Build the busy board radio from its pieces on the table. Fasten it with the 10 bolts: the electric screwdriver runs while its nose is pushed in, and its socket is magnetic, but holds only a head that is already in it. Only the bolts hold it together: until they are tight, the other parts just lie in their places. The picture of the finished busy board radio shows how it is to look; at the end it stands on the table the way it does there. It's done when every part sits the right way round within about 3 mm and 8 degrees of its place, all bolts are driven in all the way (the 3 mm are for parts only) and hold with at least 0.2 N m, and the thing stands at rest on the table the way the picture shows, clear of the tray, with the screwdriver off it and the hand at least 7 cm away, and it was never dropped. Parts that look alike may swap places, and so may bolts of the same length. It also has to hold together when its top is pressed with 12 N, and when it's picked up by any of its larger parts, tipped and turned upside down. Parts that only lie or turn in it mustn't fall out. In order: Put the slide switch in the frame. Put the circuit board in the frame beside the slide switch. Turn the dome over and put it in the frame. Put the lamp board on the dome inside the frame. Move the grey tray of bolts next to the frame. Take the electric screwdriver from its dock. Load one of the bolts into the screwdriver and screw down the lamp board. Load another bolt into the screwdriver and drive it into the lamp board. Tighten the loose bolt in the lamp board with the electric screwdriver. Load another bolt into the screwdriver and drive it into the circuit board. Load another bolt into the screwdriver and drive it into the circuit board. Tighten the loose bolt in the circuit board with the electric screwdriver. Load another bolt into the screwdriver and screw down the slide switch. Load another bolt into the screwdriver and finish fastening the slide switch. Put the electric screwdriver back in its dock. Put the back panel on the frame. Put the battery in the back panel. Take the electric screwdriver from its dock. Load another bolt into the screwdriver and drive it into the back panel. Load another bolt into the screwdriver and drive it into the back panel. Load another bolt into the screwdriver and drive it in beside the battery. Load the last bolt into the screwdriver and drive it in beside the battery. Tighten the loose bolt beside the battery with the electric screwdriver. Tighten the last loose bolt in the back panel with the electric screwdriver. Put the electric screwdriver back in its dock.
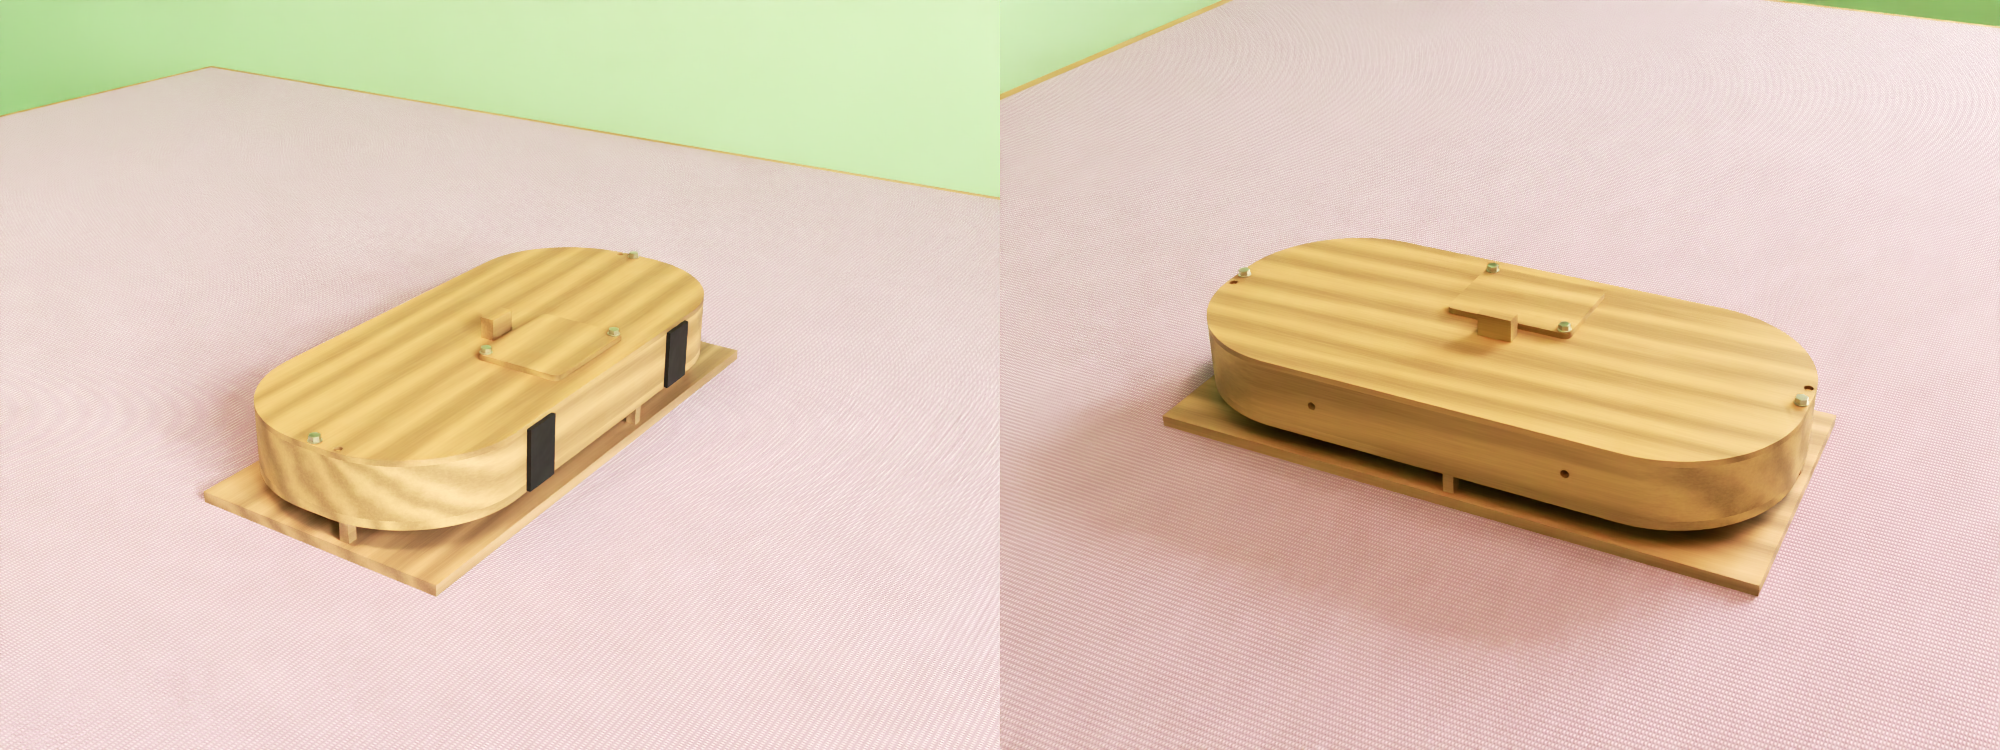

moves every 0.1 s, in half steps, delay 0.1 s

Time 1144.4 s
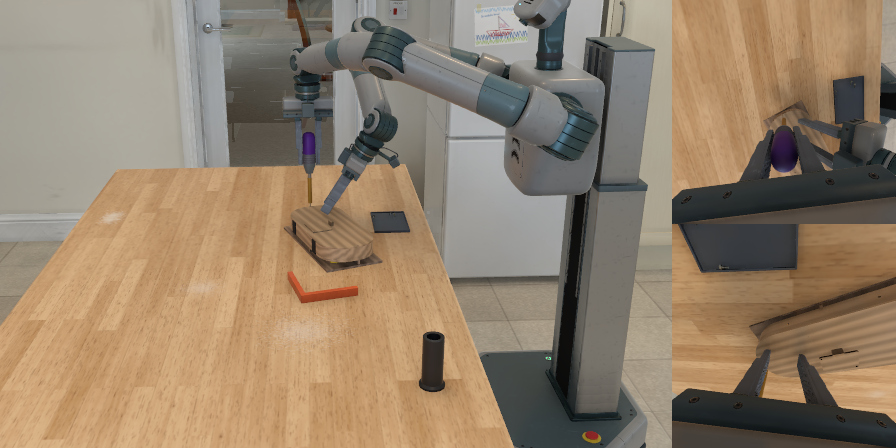C521 R494683754448585508485500401050e526581820 L483655764500600498600500503034e532571697

hold
hold
hold
hold
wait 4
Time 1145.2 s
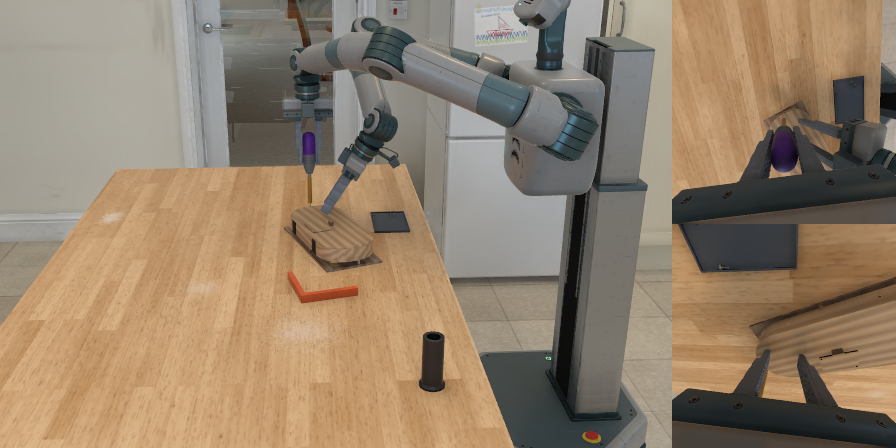C521 R494683754448585508485500401050e526581820 L483655764500600498600500503034e532571697

hold
hold
hold
hold
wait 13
